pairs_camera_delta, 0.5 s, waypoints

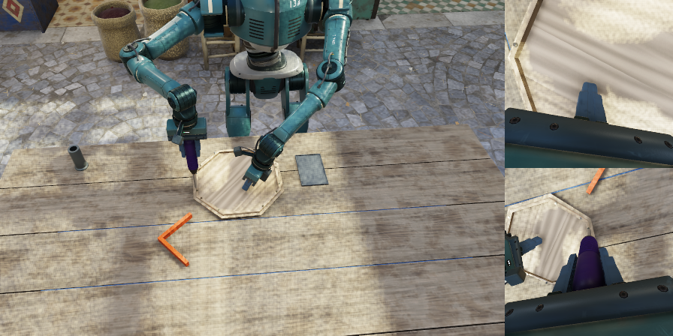R -188 -47 1197, -1 67 74, -100 6 -6, 33. L -21 63 1338, -38 63 68, 39 -56 73, 0. Base. Camera 1064, 0 -67 -75

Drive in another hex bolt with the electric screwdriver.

R: position x=-7 y=-64 z=+30 rotation rx=+0.3 ry=-0.2 rz=+0.2 grip=-33 | L: position x=+1 y=+3 z=+2 rotation rx=-0.3 ry=+0.1 rz=-0.1 | base forward=+0 left=+0 turn_left=+0.0
